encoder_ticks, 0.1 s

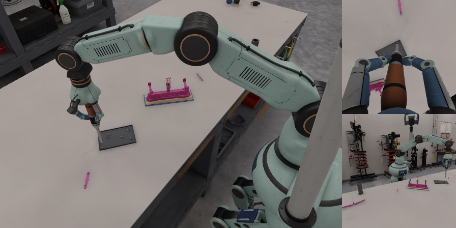R joints -27 49 52 -4 71 31, 576 301 185, 1 1 -100, 100 -6 1, 22, tips 0 -27 145, 13 7 143, -14 7 143. Torso joints 253. Base. Camera -12 622 836, 42 -55 -73, -80 -60 -1
1739,2601,2639,2004,2851,2405,22,0,-27,145,13,7,143,-14,7,143,253,0,0,2048

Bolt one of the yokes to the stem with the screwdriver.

1737,2604,2632,2003,2855,2497,7,0,2,129,-5,-13,127,6,-13,125,253,0,0,2048
